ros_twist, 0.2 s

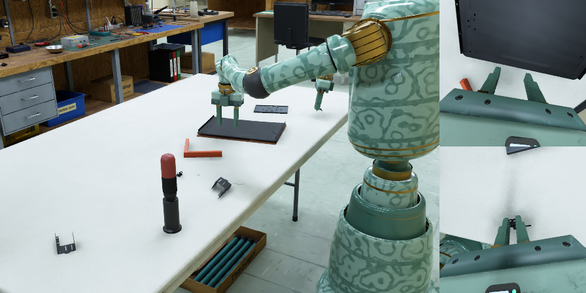R 383 -310 41, 12 12 -99, 42 -90 -6, 14. L 577 111 67, 1 0 -100, -98 -22 -1, 51. Base. Camera -249 1512 648, 48 -79 -38, -86 -52 -2

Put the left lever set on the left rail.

right_twist: {linear: {x: -0.001, y: -0.002, z: 0.073}, angular: {x: 0.00, y: 0.00, z: -0.04}}
right_gripper: {position: 0.000}
left_twist: {linear: {x: 0.000, y: 0.000, z: 0.000}, angular: {x: 0.00, y: 0.00, z: 0.00}}
left_gripper: {position: 0.051}
cmd_vel: {linear: {x: 0.000, y: 0.000}, angular: {z: 0.00}}
